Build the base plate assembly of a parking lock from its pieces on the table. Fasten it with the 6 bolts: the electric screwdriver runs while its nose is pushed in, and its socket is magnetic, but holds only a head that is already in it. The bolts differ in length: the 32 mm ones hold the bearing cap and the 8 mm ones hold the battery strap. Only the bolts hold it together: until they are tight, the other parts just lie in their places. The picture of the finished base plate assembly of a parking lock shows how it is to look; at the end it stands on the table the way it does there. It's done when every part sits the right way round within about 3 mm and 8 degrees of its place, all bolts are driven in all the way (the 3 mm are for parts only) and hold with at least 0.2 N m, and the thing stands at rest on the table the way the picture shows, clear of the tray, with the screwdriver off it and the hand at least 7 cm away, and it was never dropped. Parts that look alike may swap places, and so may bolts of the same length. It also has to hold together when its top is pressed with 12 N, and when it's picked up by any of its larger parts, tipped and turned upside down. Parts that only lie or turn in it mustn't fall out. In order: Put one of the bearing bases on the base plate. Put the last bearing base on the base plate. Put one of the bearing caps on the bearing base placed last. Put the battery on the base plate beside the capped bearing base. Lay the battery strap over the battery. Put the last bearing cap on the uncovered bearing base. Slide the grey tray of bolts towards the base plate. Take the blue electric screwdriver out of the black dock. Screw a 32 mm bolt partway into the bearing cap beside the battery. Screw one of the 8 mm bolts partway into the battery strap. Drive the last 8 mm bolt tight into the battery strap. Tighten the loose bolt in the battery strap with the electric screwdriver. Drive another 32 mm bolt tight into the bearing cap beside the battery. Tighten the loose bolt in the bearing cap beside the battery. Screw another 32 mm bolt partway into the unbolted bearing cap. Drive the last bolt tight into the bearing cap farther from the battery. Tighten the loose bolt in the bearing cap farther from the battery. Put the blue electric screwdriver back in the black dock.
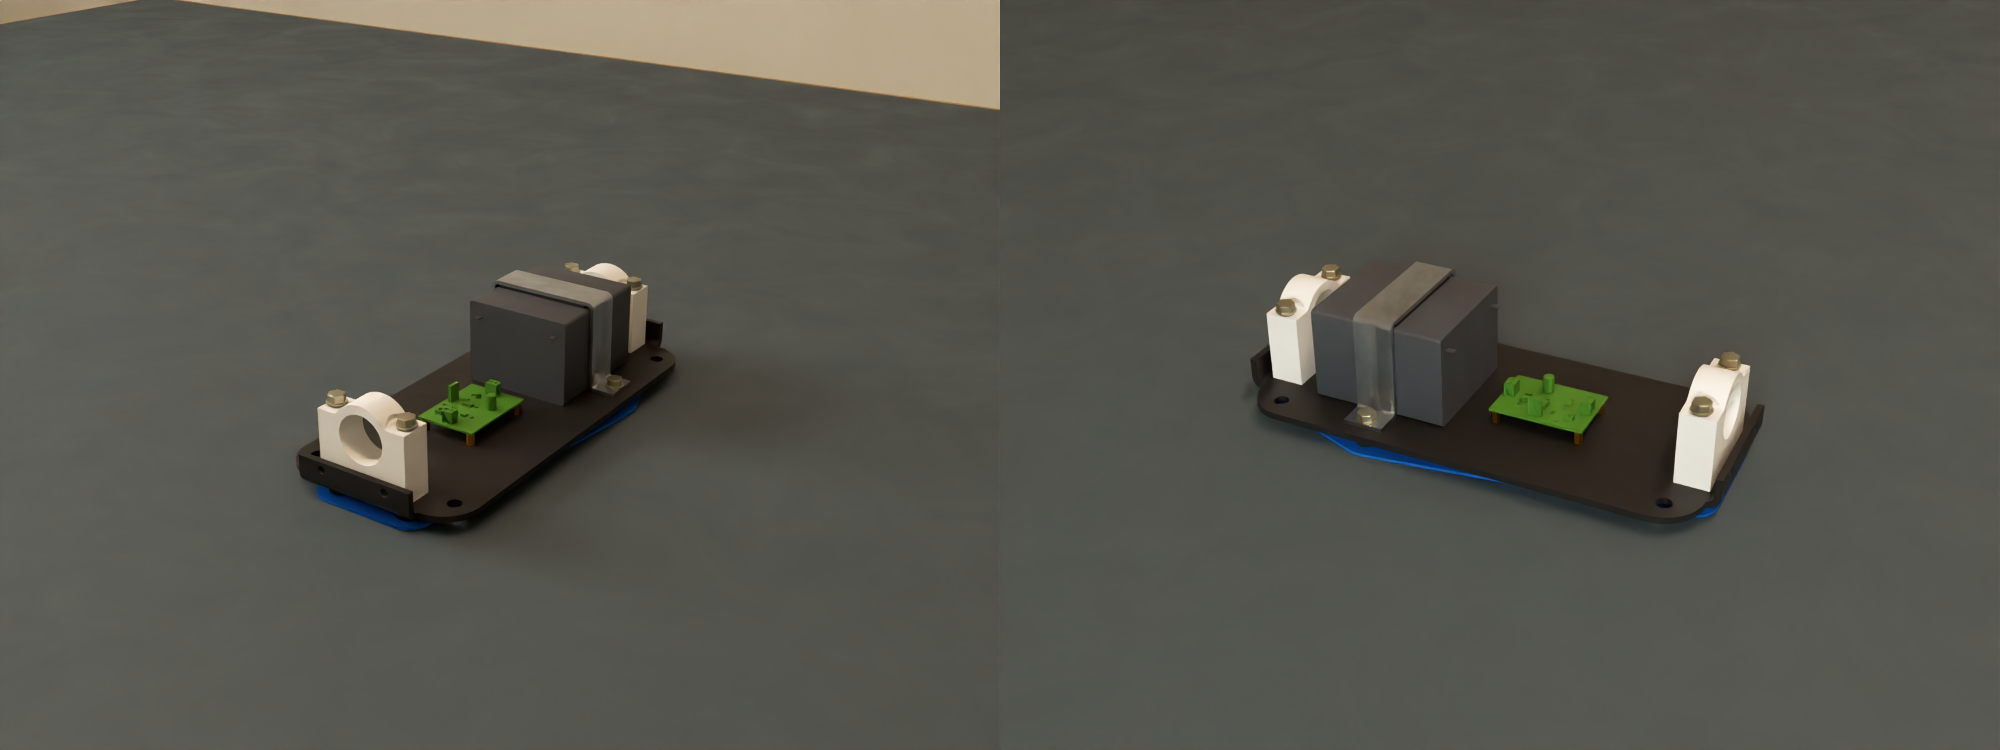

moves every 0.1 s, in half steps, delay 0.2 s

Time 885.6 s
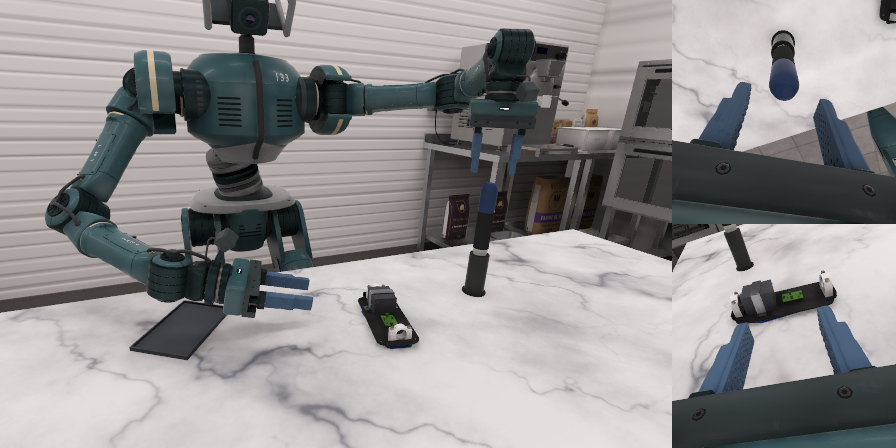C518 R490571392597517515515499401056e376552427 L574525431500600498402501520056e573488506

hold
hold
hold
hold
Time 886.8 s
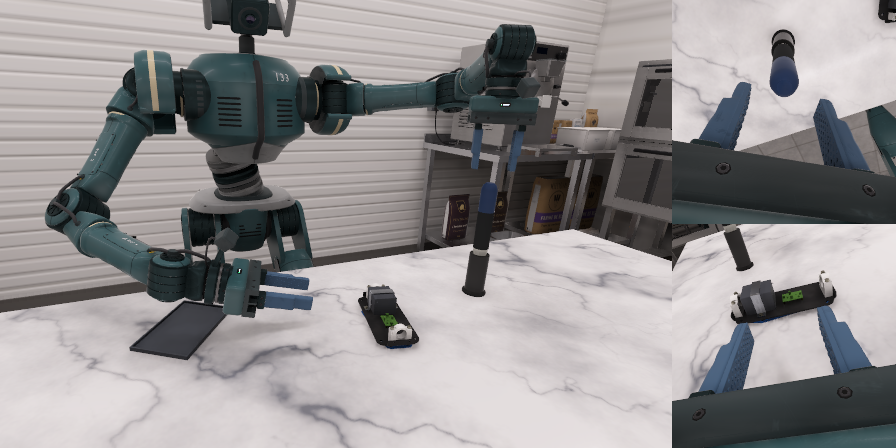C518 R490571392597517515515499401056e376552427 L574524432500600498402501520056e573487506

done
